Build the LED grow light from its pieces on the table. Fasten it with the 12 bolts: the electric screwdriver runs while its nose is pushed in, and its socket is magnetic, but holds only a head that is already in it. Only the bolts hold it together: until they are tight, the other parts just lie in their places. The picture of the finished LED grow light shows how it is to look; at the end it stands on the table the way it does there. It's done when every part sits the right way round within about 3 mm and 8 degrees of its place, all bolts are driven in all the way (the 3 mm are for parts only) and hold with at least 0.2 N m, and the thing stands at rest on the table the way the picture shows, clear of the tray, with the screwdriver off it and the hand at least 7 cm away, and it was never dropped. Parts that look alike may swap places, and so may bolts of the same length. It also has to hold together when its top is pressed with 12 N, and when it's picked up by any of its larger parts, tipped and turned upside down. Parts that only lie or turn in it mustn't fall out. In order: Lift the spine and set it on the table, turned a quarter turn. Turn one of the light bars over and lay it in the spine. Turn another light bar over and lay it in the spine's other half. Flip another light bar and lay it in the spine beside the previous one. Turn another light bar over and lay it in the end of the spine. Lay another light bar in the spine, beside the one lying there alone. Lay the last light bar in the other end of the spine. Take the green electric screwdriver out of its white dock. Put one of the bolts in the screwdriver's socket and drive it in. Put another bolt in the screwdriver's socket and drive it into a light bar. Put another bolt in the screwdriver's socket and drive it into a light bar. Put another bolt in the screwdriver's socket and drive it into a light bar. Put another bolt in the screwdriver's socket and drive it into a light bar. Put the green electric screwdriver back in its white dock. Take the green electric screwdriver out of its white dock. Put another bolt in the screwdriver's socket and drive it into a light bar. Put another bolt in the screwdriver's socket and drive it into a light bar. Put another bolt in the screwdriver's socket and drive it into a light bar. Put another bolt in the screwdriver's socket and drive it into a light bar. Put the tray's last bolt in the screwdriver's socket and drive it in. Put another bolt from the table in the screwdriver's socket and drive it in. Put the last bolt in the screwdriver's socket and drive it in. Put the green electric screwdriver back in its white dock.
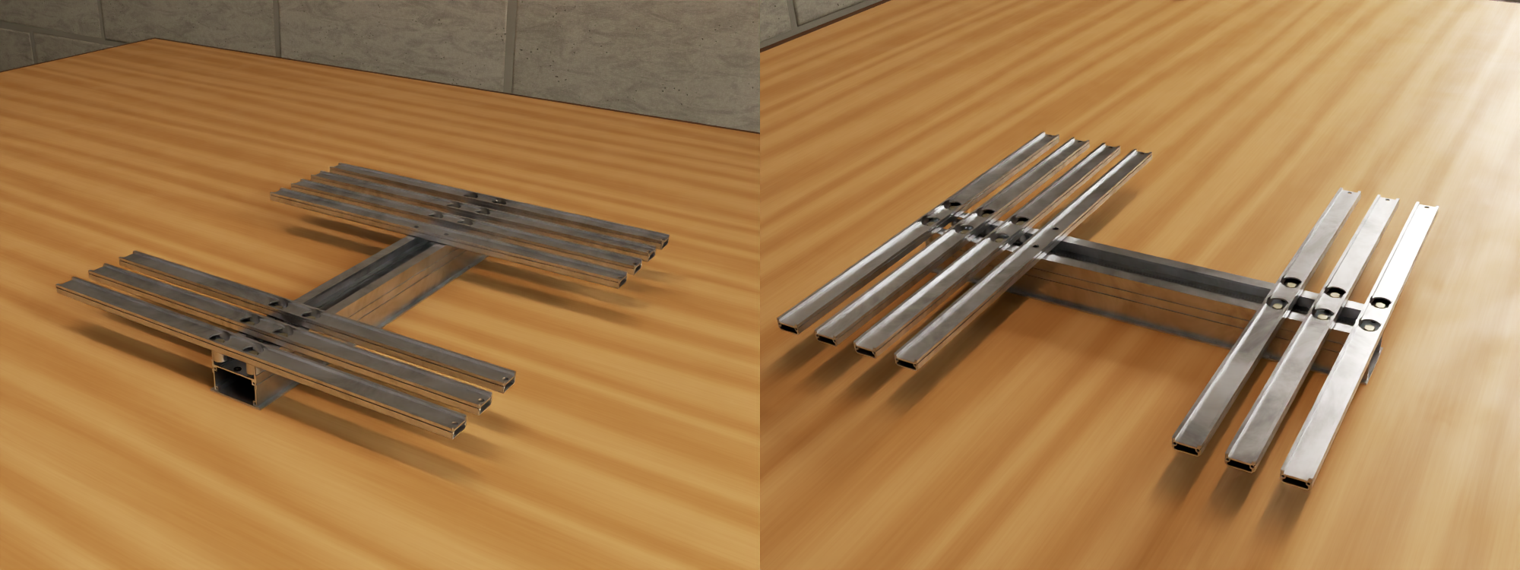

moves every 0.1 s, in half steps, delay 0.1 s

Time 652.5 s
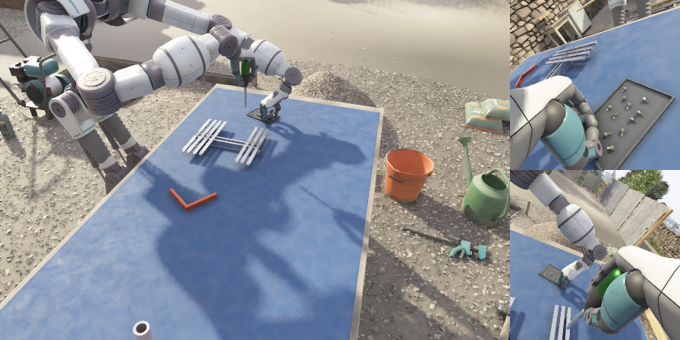C536 R496657623510599513559483579022t522536653i533579654m509579654e384631534 L524739687497600498584503554000t524451633i528433635m509446586e460644743

Lt501495498m500500496
Lt501498499i501502499
L499498501i500502499
L499496501m500500501
L500494500
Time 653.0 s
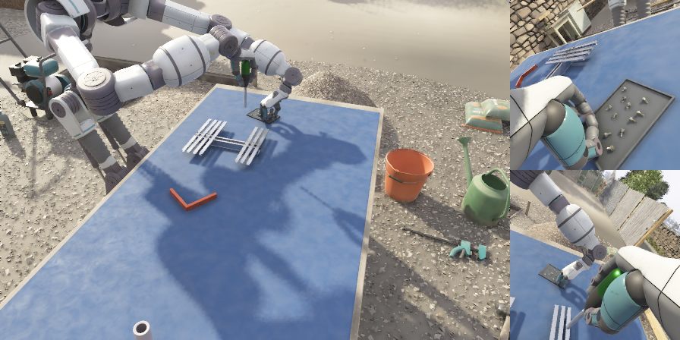C536 R496657623510599514559483579022t522536653i533579654m509579654e384631534 L524739687497600498584503554000t524450632i528434634m509446583e460644744

L501492499
L499490499
L499488499
L500488500
L500492500
